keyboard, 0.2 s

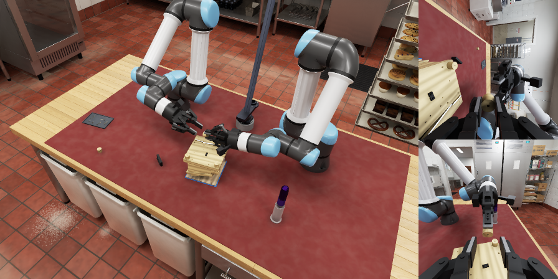R -47 874 972, 83 26 -50, -52 1 -86, 40. L 19 880 933, -83 26 50, -22 -97 14, 21. Camera 1143, 1 70 72, 100 -2 0

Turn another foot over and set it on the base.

R> d9 f2 s4 L> x13
